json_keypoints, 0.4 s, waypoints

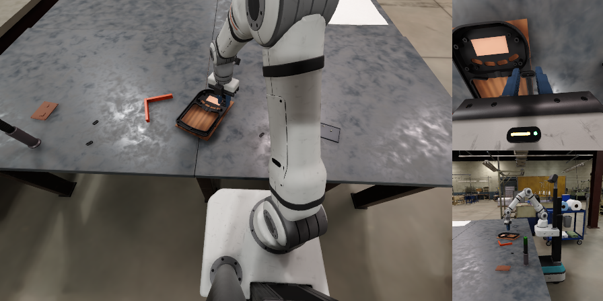R 535 184 79, -1 -1 -100, -45 -89 1, 28. Base. Camera -11 153 658, 48 2 -88, 4 -100 0
{"arm": {"points": [536.5, 185.0, 199.0, 546.1, 205.7, 78.8, 524.6, 163.0, 79.2]}, "base": [0.0, 0.0, 0.000]}

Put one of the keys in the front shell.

{"arm": {"points": [566.9, 235.3, 167.4, 573.0, 256.2, 47.3, 559.4, 214.2, 47.5]}}
